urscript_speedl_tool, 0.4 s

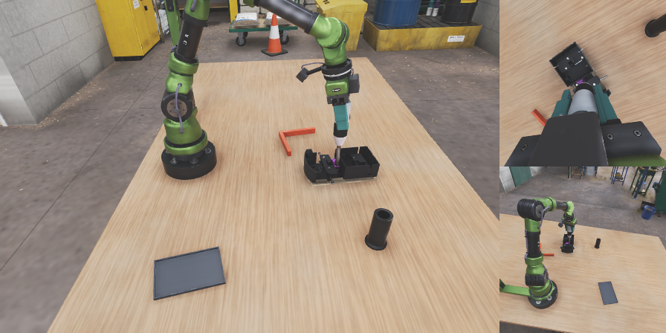R 223 394 711, 23 97 -3, -31 5 -95, 40. Camera 579, -3 60 80, 100 5 0

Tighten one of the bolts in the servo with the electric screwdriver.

speedl(in_tool([0.010, -0.010, 0.004, -0.08, -0.09, -0.02]), a=5)
rq_move(174)
